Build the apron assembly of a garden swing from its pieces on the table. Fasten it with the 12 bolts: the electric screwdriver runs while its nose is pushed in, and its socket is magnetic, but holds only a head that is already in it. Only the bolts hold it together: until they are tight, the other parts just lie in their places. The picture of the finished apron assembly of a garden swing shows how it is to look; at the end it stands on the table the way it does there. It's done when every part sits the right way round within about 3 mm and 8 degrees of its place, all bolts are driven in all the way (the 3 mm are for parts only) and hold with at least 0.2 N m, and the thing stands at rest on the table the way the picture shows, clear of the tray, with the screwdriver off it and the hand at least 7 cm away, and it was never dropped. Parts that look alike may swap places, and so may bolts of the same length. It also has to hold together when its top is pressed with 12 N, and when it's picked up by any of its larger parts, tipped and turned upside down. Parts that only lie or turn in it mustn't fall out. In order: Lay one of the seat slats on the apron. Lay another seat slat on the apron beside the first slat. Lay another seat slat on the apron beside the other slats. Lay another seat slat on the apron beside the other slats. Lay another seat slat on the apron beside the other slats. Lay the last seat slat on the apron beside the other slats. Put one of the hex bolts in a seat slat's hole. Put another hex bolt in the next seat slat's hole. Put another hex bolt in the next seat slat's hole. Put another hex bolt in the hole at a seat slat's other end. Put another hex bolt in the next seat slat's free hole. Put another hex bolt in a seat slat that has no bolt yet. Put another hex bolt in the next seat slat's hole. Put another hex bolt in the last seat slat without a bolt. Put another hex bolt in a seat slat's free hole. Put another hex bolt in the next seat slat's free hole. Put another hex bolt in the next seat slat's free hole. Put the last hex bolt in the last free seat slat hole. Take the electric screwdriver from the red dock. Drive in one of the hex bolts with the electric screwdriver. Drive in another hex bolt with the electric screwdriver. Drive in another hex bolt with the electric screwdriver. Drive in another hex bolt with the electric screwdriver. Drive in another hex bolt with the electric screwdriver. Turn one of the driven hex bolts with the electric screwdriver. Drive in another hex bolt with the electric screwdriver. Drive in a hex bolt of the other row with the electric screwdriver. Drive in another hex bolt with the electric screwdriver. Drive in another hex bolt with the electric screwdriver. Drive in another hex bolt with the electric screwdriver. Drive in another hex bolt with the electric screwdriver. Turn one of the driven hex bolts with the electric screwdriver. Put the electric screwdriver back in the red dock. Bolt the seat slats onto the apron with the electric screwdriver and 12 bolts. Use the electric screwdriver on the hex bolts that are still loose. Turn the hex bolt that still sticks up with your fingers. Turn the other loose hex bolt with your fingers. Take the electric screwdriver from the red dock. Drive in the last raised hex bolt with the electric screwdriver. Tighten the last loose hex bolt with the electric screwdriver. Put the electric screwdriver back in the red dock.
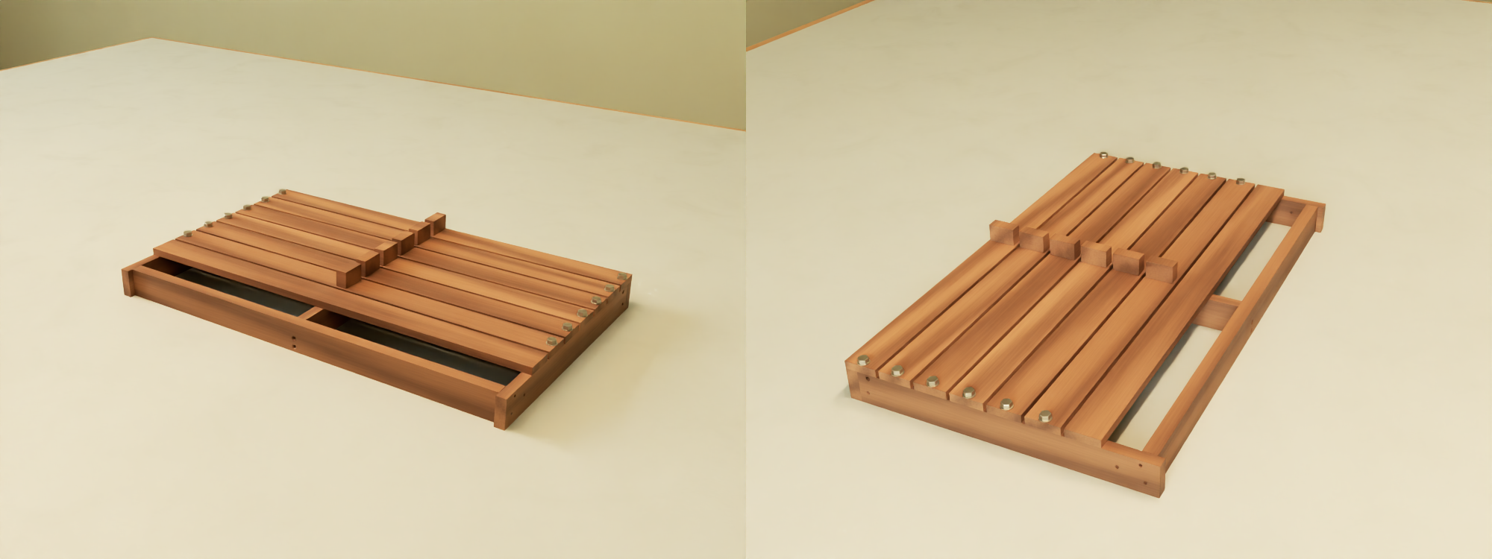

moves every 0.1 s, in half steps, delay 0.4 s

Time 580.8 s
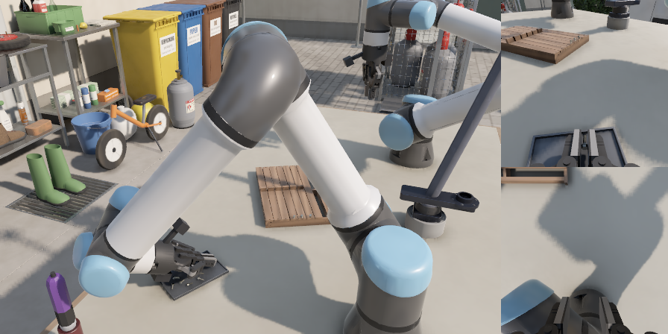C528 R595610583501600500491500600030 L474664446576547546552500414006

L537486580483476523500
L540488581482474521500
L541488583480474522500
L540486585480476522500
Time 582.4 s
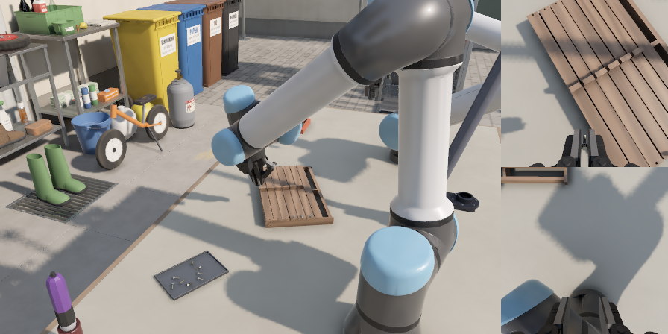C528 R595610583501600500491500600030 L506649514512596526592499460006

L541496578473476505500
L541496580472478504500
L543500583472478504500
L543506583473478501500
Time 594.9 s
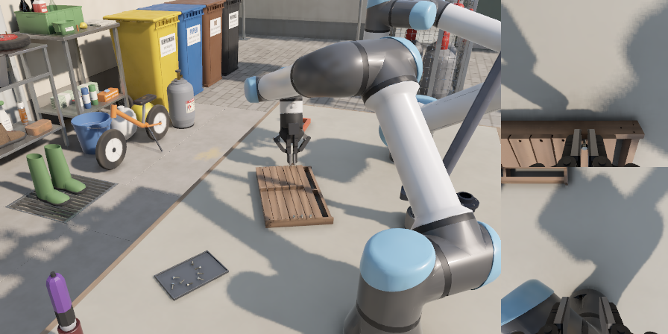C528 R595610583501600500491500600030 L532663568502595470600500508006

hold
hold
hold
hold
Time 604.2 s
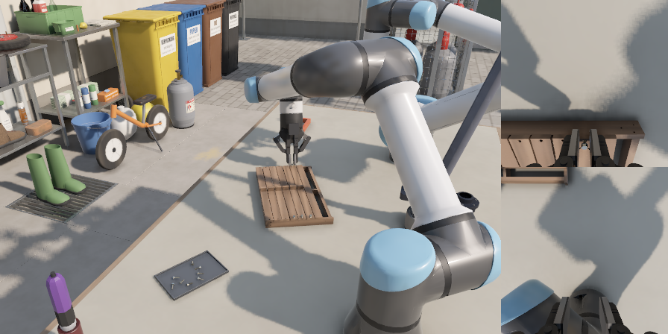C528 R595610583501600500491500600030 L532662568502595470600500508010

L450478409524500503500
L449484407529500502500
L451488411530500502500
L452490412531498503500
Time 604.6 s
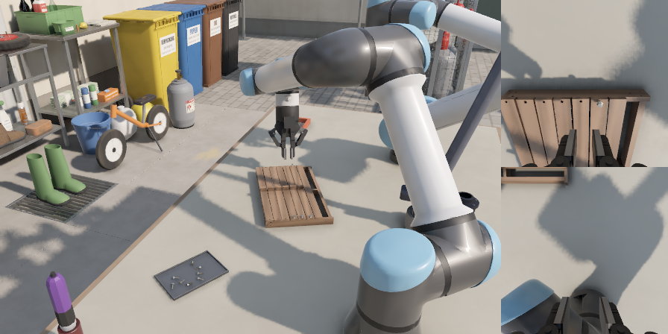C528 R595610583501600499492501600030 L526653556502597477600500508022

L453492414531498503500
L454494416531500503500
L454494416531500503500
L453496414530500504500
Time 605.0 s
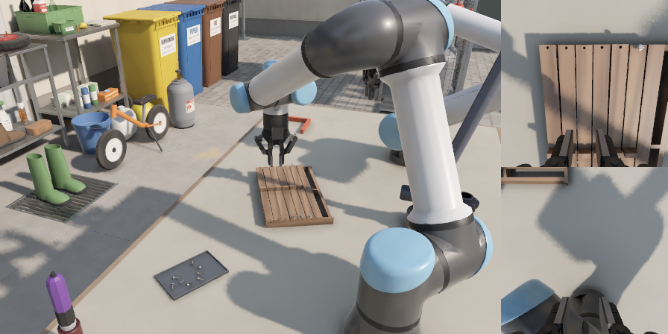C528 R595610583500600499491501600030 L515650537500600500600500509022

L449500416529500502500
L447504415530500502500
L446506413531500503500
L447504412531500503500
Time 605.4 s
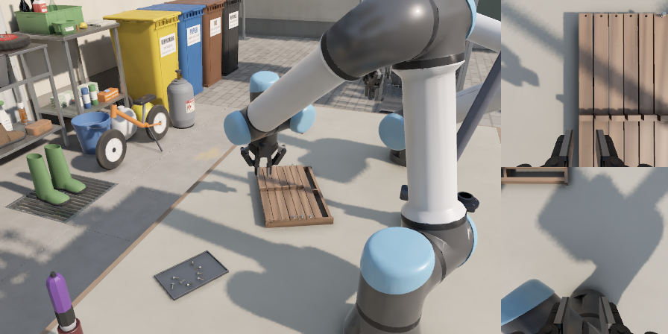C528 R595610583500600499491501600030 L505648518498597524600500509022

L450504413530500502500
L449504412530498502500
L449504412529498502500
L449510412530500502500
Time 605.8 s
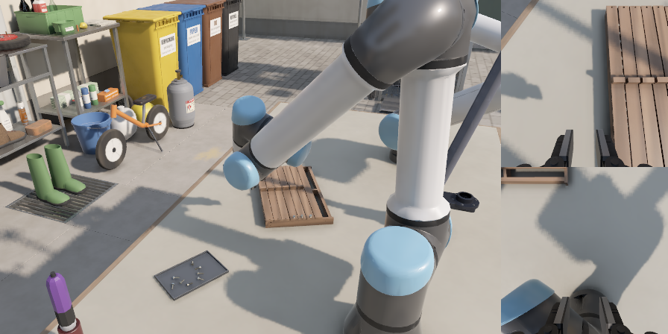C528 R595610583500600499491501600030 L493649499496588546600500508022

L448514414531500503500
L448512414530500502500
L447508412530500502500
L447512411530500502500
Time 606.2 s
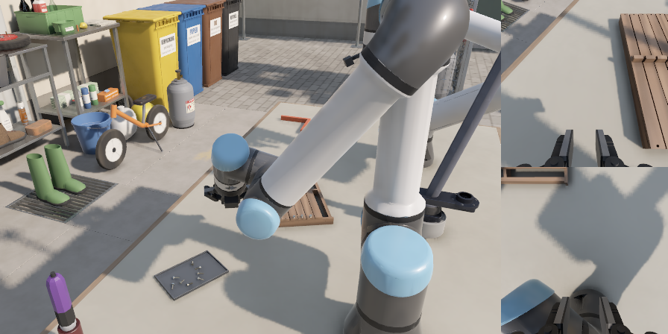C528 R595610583500600499491501600030 L482650480494575566600500509022

L447520412528500501500
L455530422521500500500
L463540429513500499500
L478546455506500499500
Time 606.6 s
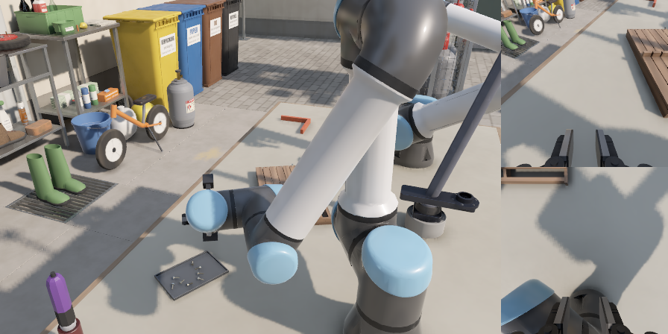C528 R595610583500600499491501600030 L471652461492557582600500509022

L490546482
L497530499
hold
L500502500
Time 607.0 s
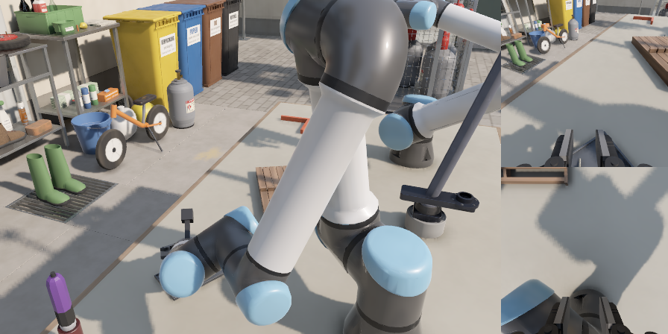C528 R595610583500600499491501600030 L463660446492547588600500509022

hold
L500500500
hold
hold
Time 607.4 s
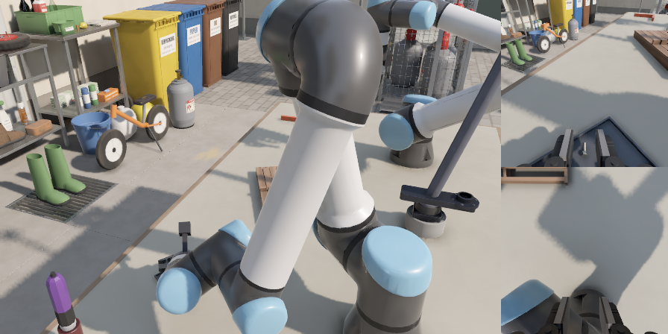C528 R595610583501600500491500600030 L463664446492547588600499509022

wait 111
L500500500501500502488
L500508500
L500514500
L501516502
L501514502
L500510500501498502500
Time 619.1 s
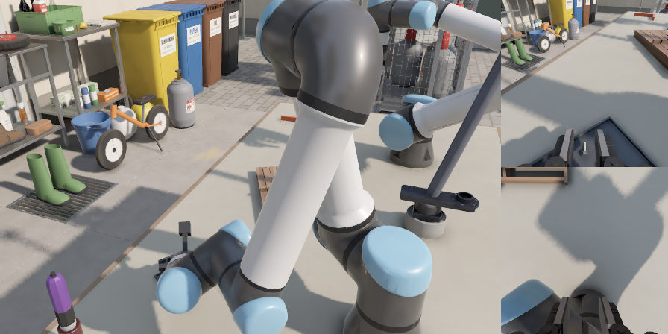C528 R595610583501600500491500600030 L463664446492547588600500509009

L500506500
L500504500500500500500
hold
hold
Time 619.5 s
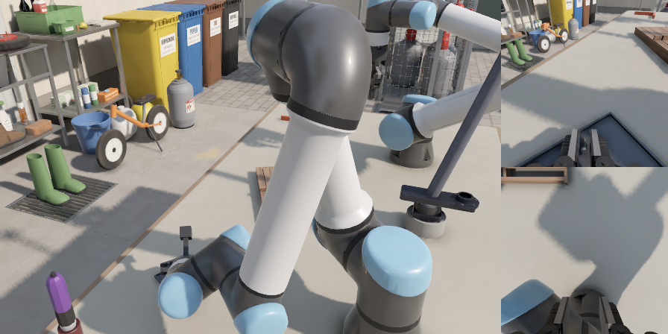C528 R595610583501600500491500600030 L463667446492547588600500509010

hold
hold
hold
hold
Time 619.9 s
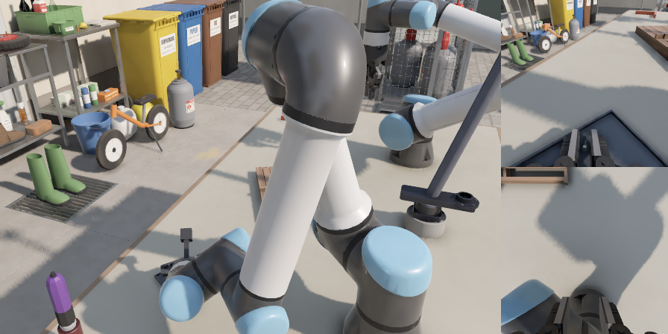C528 R595610583501600500491500600030 L463668446491546588600500510010

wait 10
L500504500
hold
L500504500
hold
hold
L500502500500500500490
hold
hold
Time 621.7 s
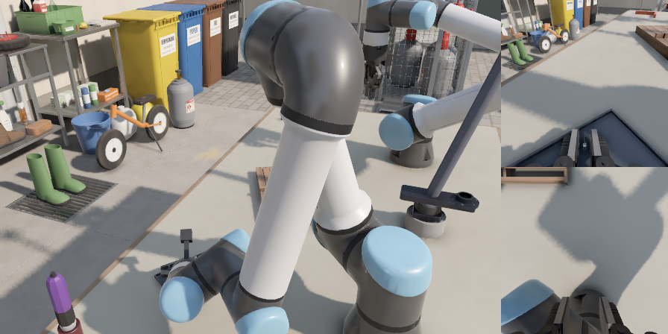C528 R595610583501600500491500600030 L463668446491546588600500510010

hold
hold
hold
hold
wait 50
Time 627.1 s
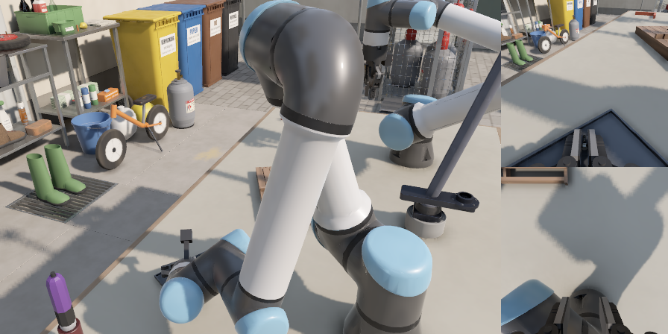C528 R595610583501600500491500600030 L463668446491546588600500510006

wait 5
L500488500
L502466499
L511450517496500500500
L526448547490500499500
L535456572483500498500
L539466584478498498500
L544474588474498498500
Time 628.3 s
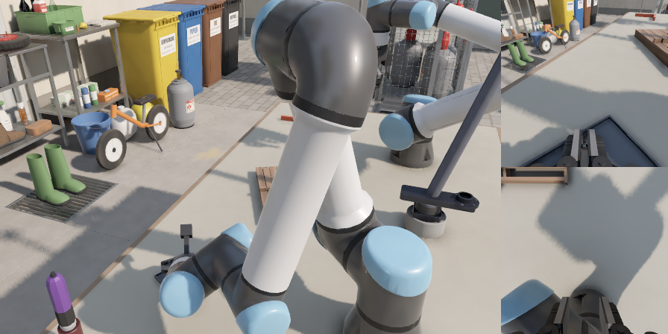C528 R595610583501600500492500600030 L464662448491547588599500510006

L544480585471498498500
L543484583470498496500
L543488586469498497500
L545488590469498497500
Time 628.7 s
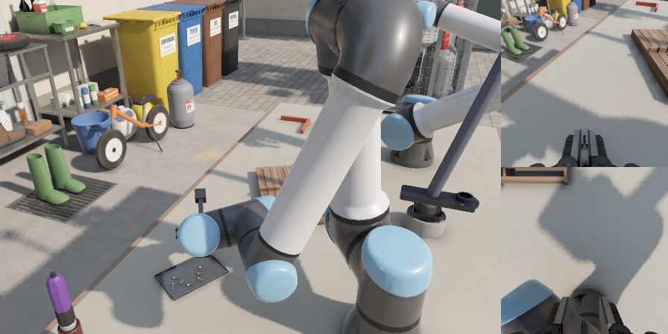C528 R595610583501600500491500600030 L473654465492561578599500511006

L546484589470498496500
L548486588470500496500
L546492584469500497500
L546494584469498497500
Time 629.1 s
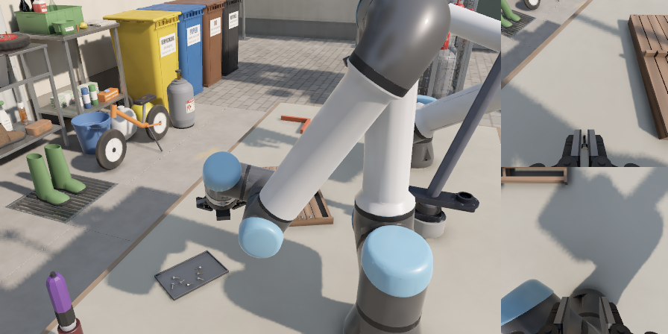C528 R595610583501600500491500600030 L482651484493579561599500512006

L550494591469498497500
L553494592469498497500
L553494589469498494500
L551492588469500494500
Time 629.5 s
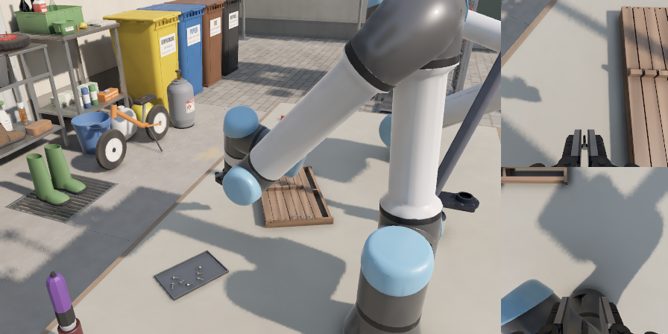C528 R595610583501600500491500600030 L492649503495591541599500513006

L545494587470500496500
L544494585470498496500
L547494586469498494500
L546496589469498494500
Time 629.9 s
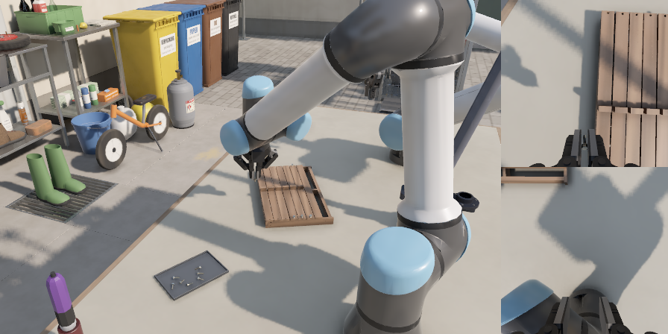C528 R595610583501600500491500600030 L504648523498598518599500514006

L542502589469498494500
L539508588469498494500
L542510589471500493500
L541520583477500495500
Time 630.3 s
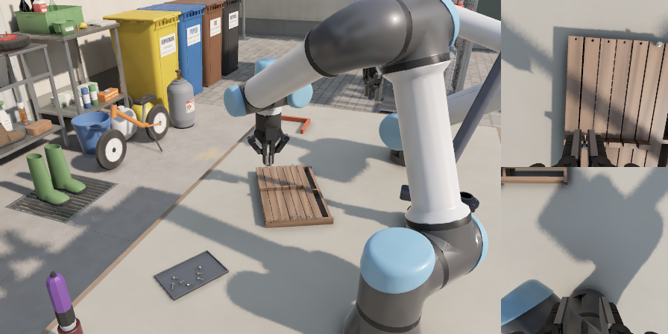C528 R595610583501600500491500600030 L514647542501600495599500516006

L538532573485500497500
L526542547492498498500
L512544523
L501532506
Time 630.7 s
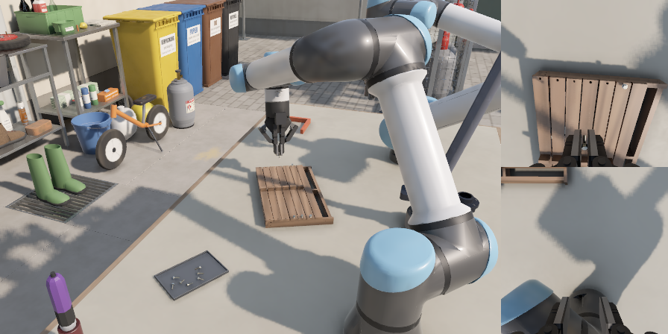C528 R595610583501600500491500600030 L523649560504596474599500516006

hold
L500502500
hold
L500500500
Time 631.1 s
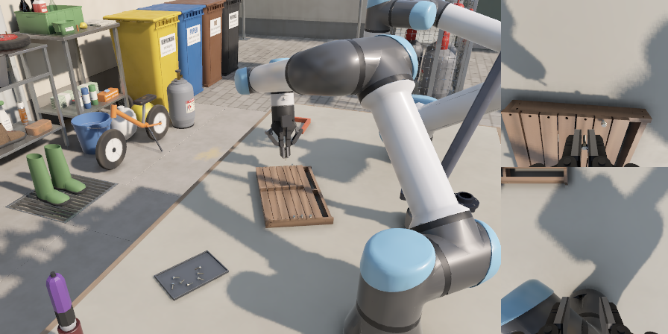C528 R595610583501600500492500600030 L526658567506595470599500517006

hold
hold
hold
hold
hold
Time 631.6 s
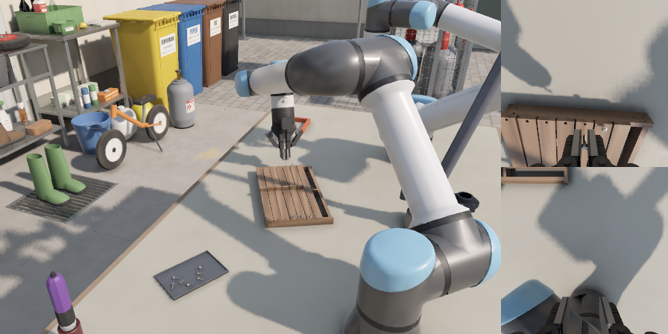C528 R595610583501600500491500600030 L526658567506595470599500517006

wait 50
L500504500
L501510502
L501512502
L501512502
L499508503
L500506500
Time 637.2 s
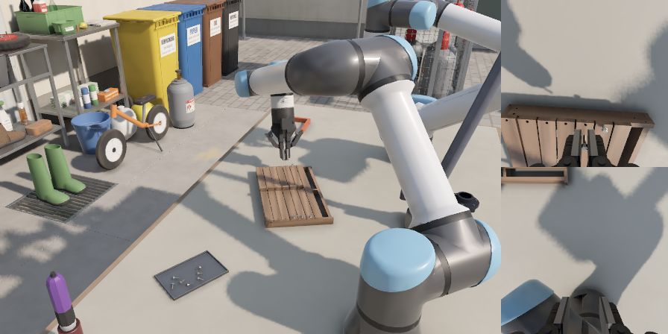C528 R595610583501600500491500600030 L526659567506595470599500517006

L500502500
hold
hold
hold
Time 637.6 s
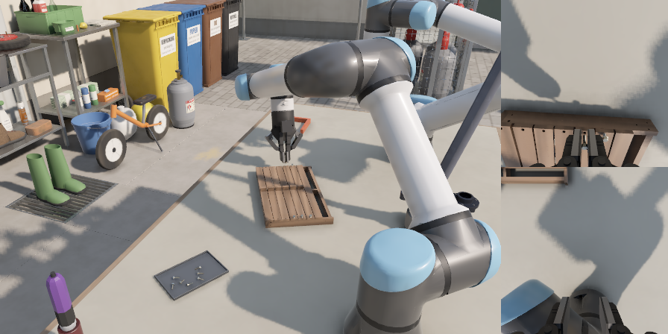C528 R595610583501600500491500600030 L527661567506595470599500517006

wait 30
L500504500
L500508500
L500510500
L500508500
L500506500
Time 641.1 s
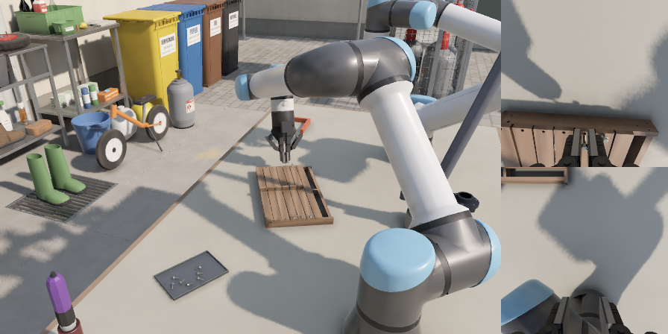C528 R595610583501600500491500600030 L527661567506595470599500517006

L500506500
hold
hold
hold
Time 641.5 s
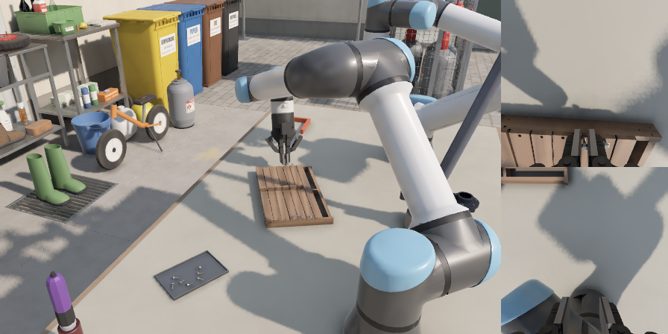C528 R595610583501600500491500600030 L527663567506595470599500517006

hold
hold
hold
hold
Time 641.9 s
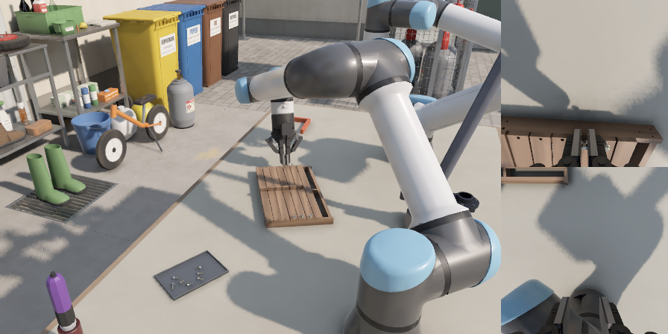C528 R595610583501600500491500600030 L527663567506595470599499517006

hold
hold
hold
hold
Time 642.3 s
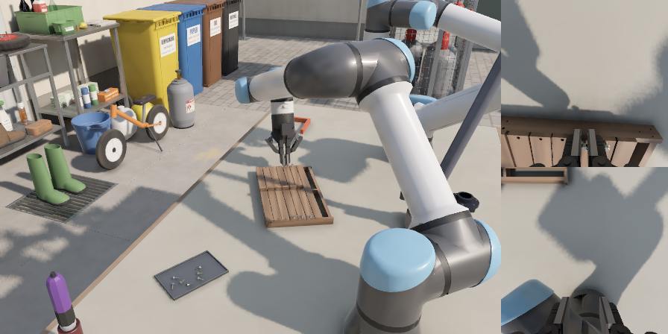C528 R595610583501600500491500600030 L527663567506595470599499517006

hold
hold
hold
hold
